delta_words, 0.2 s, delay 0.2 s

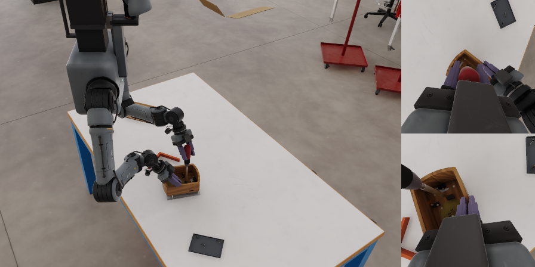R -76 1408 1298, 63 77 -1, -2 0 -100, 8. L -26 1279 1362, 32 88 -35, -75 1 -66, 39. Base. Camera 2277, 2 64 77, 100 -3 0

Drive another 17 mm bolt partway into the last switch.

R down 3 tipaway 0 open 1 L up 1 near 1 close 39
